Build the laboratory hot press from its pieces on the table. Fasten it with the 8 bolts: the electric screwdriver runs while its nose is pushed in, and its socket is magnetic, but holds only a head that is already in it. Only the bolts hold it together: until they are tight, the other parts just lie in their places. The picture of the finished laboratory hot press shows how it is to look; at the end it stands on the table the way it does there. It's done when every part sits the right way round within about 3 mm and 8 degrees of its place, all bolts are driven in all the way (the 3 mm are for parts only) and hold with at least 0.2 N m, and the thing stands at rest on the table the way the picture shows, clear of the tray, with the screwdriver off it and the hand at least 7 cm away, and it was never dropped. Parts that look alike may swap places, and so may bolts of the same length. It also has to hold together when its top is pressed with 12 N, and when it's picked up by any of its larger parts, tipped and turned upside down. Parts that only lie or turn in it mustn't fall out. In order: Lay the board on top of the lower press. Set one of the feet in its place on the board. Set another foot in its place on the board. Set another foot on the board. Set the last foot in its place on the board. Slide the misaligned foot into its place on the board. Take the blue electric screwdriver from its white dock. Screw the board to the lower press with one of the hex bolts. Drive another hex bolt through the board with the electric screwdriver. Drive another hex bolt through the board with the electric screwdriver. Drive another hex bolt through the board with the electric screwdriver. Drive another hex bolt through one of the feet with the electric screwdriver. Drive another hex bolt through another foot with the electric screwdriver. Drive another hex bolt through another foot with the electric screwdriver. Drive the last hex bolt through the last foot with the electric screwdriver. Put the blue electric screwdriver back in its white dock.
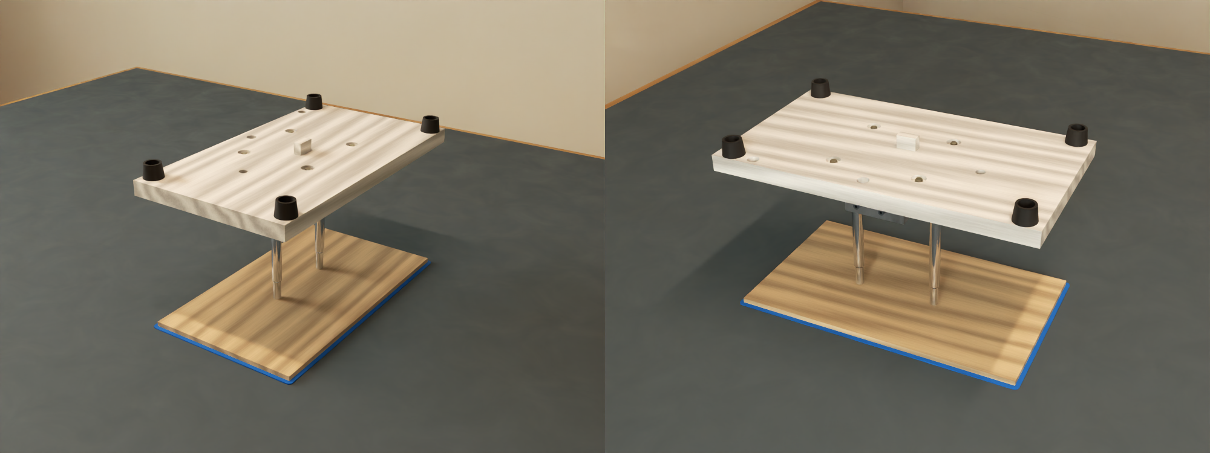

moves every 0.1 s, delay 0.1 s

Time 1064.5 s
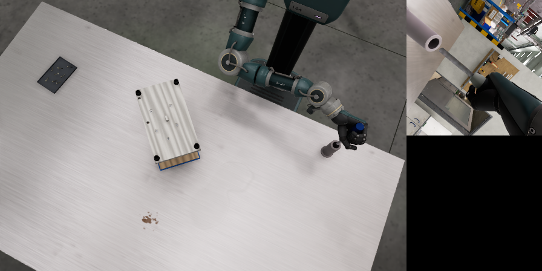C572 R625767324506510401599515507000t535563603i520537568m505536568r491532565l479530563e530772410

hold
Rm500507489
hold
hold
Rr500508484
hold
hold
hold
hold
Rm501507489
hold
hold
hold
hold
Rm500507489
Ri501508491
hold
hold
hold
Rr499507484
hold
hold
Rm499507489
hold
hold
hold
hold
hold
Rm500507489
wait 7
Rm501507489
hold
hold
hold
hold
Rm500507489
hold
hold
hold
hold
hold
hold
Rm499507489
hold
hold
hold
hold
Rr500508485
Rm500507489
hold
hold
hold
hold
hold
hold
Rr499507485
Rm501507489
hold
hold
hold
hold
Ri500509491m500507489
hold
hold
hold
hold
hold
hold
Rl499508483
Rm499507489
Ri501508491
hold
Rl500508483
hold
Rm500507489
hold
hold
hold
hold
Rl500509483
hold
Rm501507489
Ri501508491
hold
hold
hold
hold
Rm500507489
hold
hold
hold
hold
hold
hold
Rm499507489
hold
hold
hold
R501496501
